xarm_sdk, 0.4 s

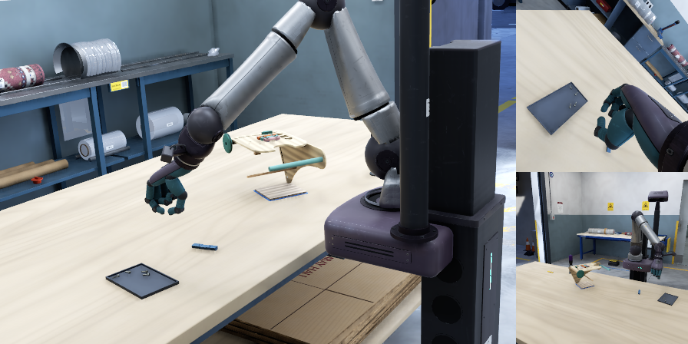R 456 305 132, -1 0 -100, 99 14 -1, 2, tips 17 34 106, 18 59 108, 6 43 74, -9 40 66, -21 39 60. Base. Camera -556 1250 622, 60 -75 -28, -79 -60 -6
arm.set_servo_cartesian([455.7, 305.0, 131.5, -179.6, -0.3, 97.8])
arm.set_gripper_position(18)
arm.move_thumb(17.2, 34.2, 106.2)
arm.move_index(18.4, 59.5, 107.9)
arm.move_middle(6.1, 43.2, 73.9)
arm.move_ring(-9.5, 40.1, 66.1)
arm.move_little(-21.4, 39.2, 59.8)
base.move(0.0, 0.0, 0.0)

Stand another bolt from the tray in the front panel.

arm.set_servo_cartesian([455.8, 305.1, 78.8, -179.6, -0.2, 97.6])
arm.set_gripper_position(17)
arm.move_index(18.1, 59.6, 108.3)
arm.move_middle(6.0, 43.2, 73.6)
arm.move_ring(-9.5, 40.2, 65.8)
arm.move_little(-21.1, 39.4, 59.6)
base.move(-0.2, -0.2, 0.0)
